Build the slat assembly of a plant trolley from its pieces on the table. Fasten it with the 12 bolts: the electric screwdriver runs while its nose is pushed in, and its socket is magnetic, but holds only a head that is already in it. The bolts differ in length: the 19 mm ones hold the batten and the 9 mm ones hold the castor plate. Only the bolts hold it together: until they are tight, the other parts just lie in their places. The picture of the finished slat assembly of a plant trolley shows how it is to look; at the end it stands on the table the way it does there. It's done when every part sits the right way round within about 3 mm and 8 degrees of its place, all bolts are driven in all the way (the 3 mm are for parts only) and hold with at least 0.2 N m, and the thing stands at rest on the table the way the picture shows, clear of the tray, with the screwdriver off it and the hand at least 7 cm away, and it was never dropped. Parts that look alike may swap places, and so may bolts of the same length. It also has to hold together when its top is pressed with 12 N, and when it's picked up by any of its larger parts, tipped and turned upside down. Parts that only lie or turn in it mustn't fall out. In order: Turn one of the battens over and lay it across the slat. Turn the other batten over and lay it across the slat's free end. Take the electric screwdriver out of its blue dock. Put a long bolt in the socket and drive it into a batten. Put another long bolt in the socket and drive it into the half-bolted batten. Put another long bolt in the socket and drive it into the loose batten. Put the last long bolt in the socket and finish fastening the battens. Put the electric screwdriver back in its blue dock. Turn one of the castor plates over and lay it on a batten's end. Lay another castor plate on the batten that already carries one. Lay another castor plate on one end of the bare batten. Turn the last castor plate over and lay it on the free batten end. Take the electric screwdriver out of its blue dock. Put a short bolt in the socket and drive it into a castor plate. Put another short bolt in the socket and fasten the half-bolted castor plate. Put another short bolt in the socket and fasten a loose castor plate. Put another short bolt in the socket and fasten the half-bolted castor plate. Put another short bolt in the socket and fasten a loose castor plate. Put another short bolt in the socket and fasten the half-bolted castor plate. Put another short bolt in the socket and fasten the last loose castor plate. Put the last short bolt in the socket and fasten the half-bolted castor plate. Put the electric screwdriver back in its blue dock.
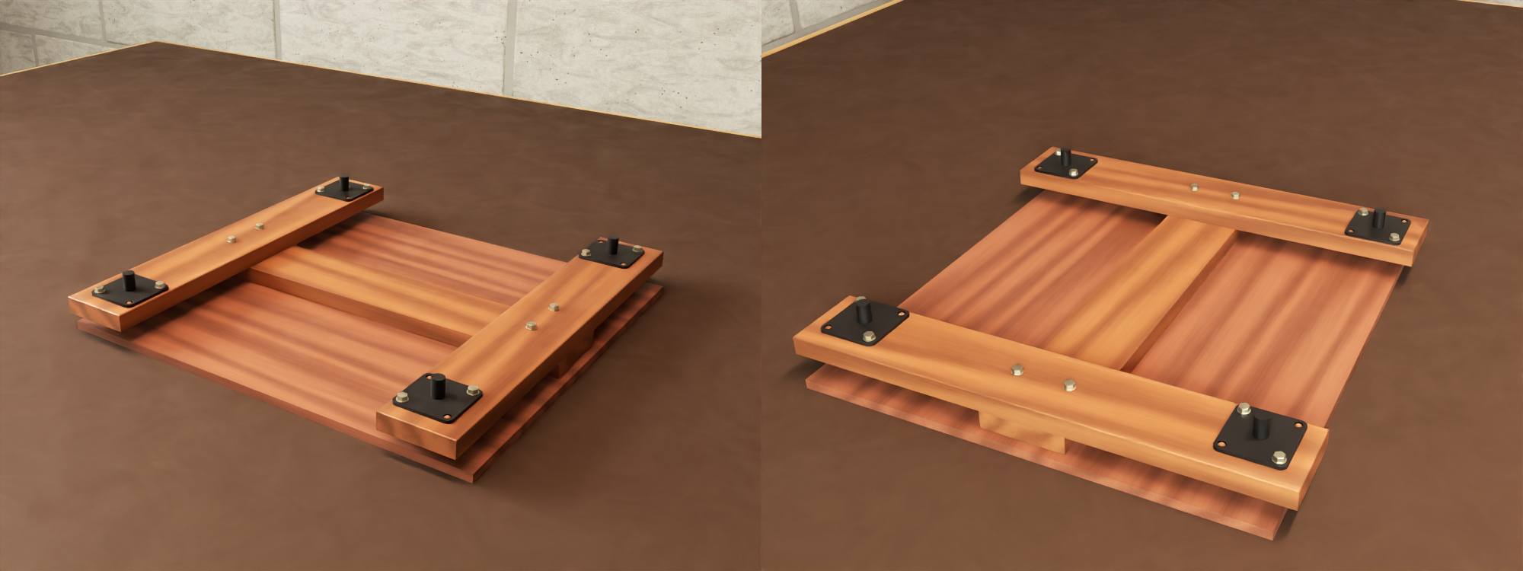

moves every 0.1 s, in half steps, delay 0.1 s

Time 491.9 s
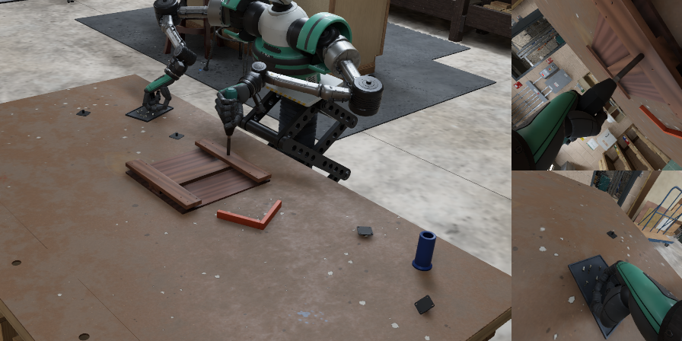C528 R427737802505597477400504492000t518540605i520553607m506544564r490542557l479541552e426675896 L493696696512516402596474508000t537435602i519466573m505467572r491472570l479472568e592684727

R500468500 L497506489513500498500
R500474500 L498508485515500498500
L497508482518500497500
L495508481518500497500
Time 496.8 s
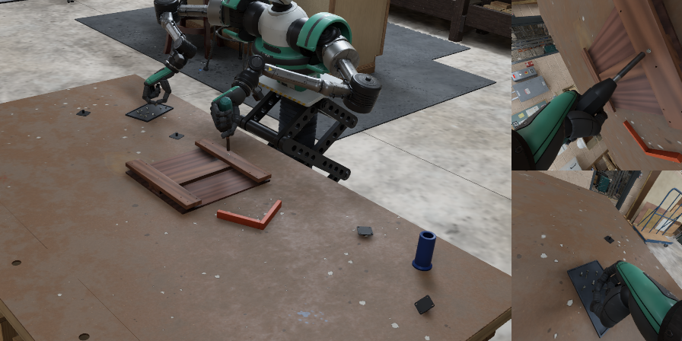C528 R427731801505597477400504492000t518540605i520553607m506544564r490542557l479541552e426673897 L491700683514551415594467496000t537435602i520465573m505467572r491472570l479472568e588681725

hold
Ri500497498
Rt500502499
Ll499489478
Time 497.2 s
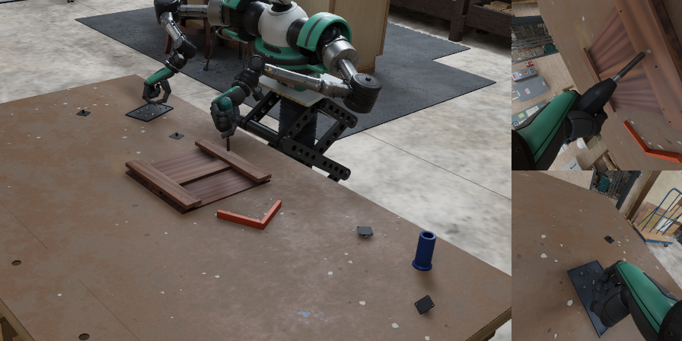C528 R427731801505597477400504492000t518541606i519553607m506544564r490542557l479541552e426673897 L491700683514551415594467496000t537435602i520465573m505467572r491472570l479472568e588681725

hold
hold
hold
hold
Lt497492495
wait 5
R502496497498498496500 L494484506504500500500
R502494492498498492500 L487468511505500503500r499487478
R502492485497496486500e498490499 L465470528513504510500
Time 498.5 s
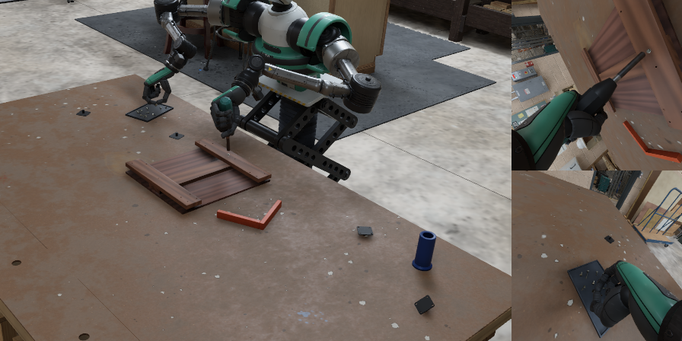C528 R427731801506597477401504491000t518541606i519553607m506544564r490542557l479541552e427673897 L491700683514552416594467496000t537435602i520465573m505467572r491472570l479472568e588681725

R502492480494494483500 L439492547523506516500
R503492479492492481500 L421504558530508520500e448516494
R505492480493492480500 L418506558531508523500
R506490478493492480500 L419508557531508523500
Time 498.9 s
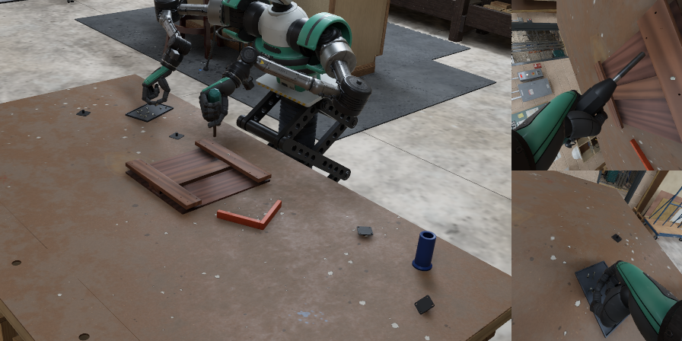C528 R428730798517595475402514488000t518541606i519553607m506544564r490542557l479541552e426671897 L482697690507562422597476490000t537435602i520465573m505467572r492472570l479472568e579683723

R507490476493494480500 L419510557531508523500
R507492476492494479500 L417510557529508525500
R506490478492492479500 L416508559529508525500l498489479
R503488479493492480500 L417508560531508523500
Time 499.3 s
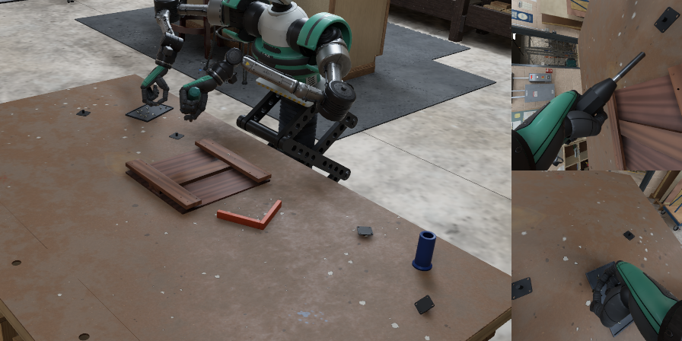C528 R430728792534590471406529481000t518541606i519553607m506544564r490542557l479541552e426671896 L461701704490578438598498481000t537435602i520465573m505467572r492472570l479472568e568689724

R503486479492492481500 L420510559529508522500
R504488477493494480500 L434508547524508519500
R505488475493494480500 L454504531517506515500
R507488474493492480500 L475498515511504509500
